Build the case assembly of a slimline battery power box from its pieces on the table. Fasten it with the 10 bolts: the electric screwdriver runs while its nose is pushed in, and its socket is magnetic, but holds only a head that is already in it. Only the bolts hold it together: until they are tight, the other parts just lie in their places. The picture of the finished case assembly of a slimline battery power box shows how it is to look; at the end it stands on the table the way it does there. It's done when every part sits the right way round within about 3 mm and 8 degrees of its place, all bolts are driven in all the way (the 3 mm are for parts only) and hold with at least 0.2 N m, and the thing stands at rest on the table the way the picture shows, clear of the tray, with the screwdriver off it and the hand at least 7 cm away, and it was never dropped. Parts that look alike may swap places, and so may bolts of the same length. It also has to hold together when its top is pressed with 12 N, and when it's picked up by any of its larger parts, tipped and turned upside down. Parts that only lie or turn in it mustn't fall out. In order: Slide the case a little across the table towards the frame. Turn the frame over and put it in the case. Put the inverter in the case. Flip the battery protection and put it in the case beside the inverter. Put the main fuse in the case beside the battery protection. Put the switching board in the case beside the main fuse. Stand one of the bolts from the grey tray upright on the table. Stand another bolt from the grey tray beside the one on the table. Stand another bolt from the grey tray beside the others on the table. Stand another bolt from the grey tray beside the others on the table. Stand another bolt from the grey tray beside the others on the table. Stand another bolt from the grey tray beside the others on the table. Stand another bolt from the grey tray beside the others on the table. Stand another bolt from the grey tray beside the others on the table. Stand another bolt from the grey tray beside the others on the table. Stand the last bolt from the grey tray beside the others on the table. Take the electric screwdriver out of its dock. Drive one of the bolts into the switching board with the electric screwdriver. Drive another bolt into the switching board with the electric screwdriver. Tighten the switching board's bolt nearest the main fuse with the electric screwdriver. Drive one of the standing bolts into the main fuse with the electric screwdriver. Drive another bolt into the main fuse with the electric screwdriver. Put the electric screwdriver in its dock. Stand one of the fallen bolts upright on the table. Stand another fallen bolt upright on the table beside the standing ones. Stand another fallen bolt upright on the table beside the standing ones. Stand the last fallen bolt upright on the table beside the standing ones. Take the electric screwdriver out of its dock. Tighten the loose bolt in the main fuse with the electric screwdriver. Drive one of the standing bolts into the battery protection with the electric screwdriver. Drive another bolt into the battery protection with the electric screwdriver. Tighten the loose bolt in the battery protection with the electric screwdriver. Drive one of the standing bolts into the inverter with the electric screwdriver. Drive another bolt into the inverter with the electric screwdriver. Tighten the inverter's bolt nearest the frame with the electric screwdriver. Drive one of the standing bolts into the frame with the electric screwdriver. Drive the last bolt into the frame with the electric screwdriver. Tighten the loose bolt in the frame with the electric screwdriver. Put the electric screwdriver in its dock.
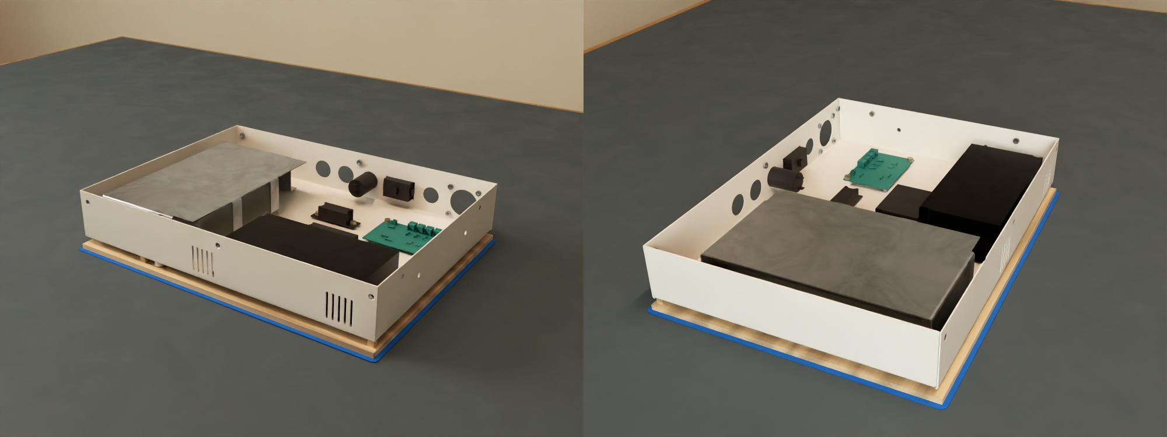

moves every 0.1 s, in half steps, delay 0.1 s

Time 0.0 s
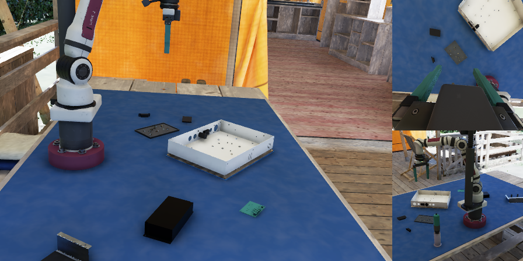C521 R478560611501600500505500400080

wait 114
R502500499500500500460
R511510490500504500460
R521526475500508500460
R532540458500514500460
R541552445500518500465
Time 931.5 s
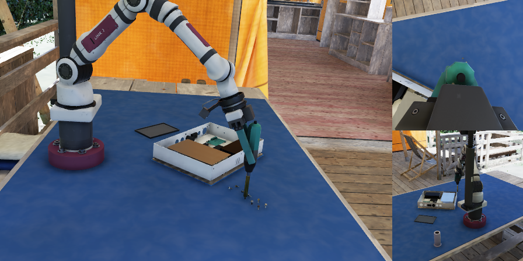C521 R546608492543590488473500404034

hold
hold
hold
hold
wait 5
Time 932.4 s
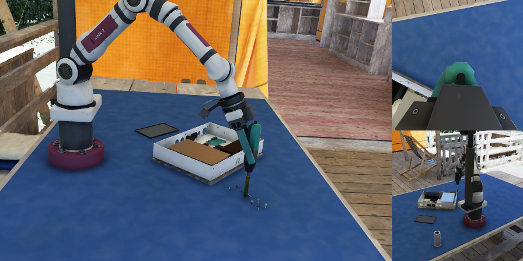C521 R546608492543590488473500404034

hold
hold
hold
hold
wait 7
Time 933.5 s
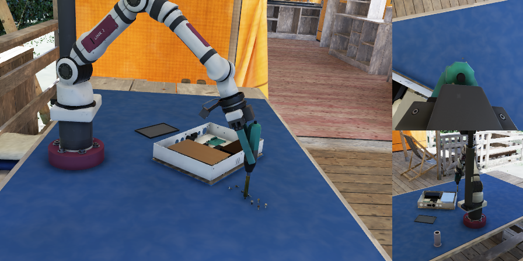C521 R546608492543590488473500404034

hold
hold
hold
hold
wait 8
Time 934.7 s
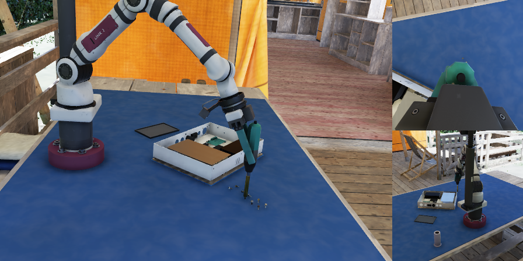C521 R546608492543590488473500404034

R500492500
R500486500
R500482500
R499476503
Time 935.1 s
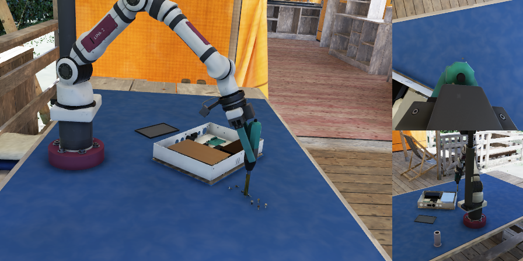C521 R546607492543590488473500404034

R502460512500498500500
R506448529500494500500
R515444555500488500500
R518448578500482500500
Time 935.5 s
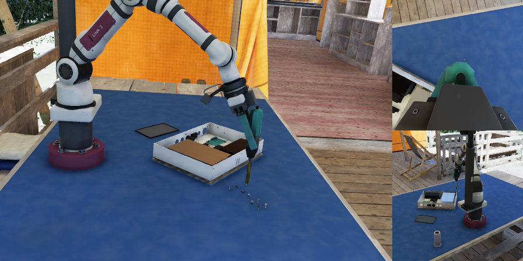C521 R547598497543590489476500403034

R519458592500478500500
R516468600502478499500
R510474605502478499500
R505478608502476499500
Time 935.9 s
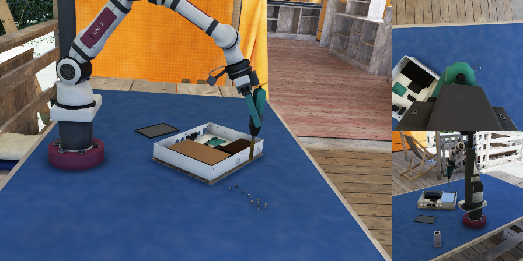C521 R551590517544590496491499400034

R502482607502476499500
R497488607502476499500
R494490609500474500500
R491494608500474500500
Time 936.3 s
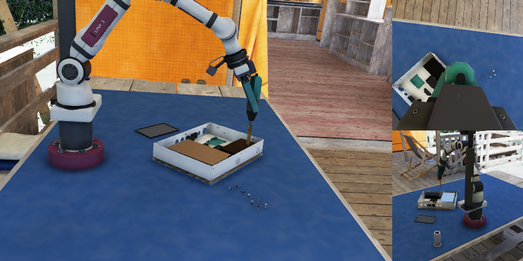C521 R551587540545589503509499400034

R484498608502476499500
R477504607503476501500
R472508607503476501500
R470516606502476499500
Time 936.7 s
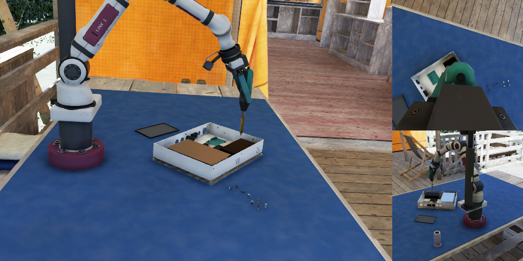C521 R548587564543590511527499404034

R467526601502476499500
R467536587501478502500
R472548567501482502500
R480552544503488501500
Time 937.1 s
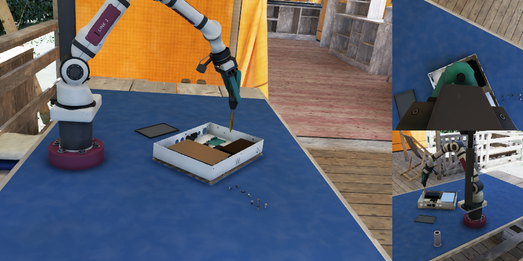C521 R541594584541589518542499409034

R489542522
R497528506
R498512501
hold
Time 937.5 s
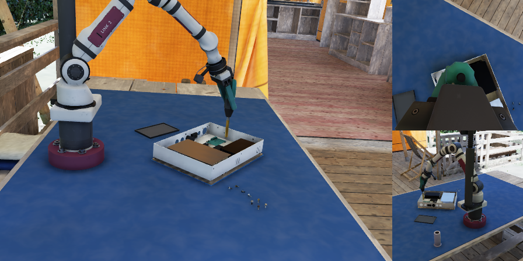C521 R539602588540589521546500411034

hold
hold
hold
hold
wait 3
